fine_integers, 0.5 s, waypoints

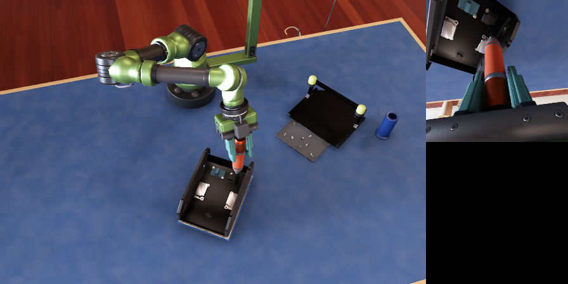R 407 42 183, 36 5 -93, -11 99 1, 34. Camera 962 -178 1086, -55 15 -82, 26 97 0
40746,4186,18333,-1483,27696,453,3439

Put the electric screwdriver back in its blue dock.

40749,4195,19100,-1464,27719,422,16
